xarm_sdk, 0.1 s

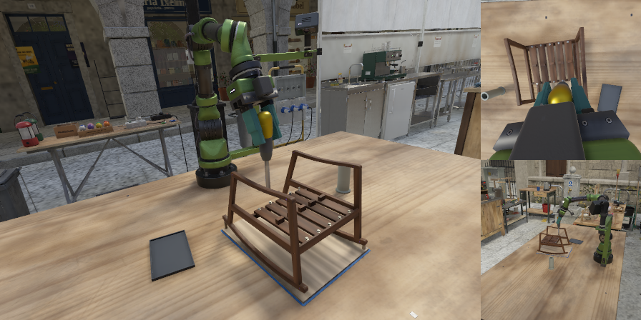R 446 -40 277, 37 7 -93, 18 -98 0, 39. Camera 871 -317 416, -84 41 -35, 47 88 -9
arm.set_servo_cartesian([446.3, -39.7, 277.3, -180.0, -22.1, 10.4])
arm.set_gripper_position(349)

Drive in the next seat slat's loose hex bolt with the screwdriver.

arm.set_servo_cartesian([446.5, -36.8, 275.4, -179.8, -21.7, 10.8])
arm.set_gripper_position(260)
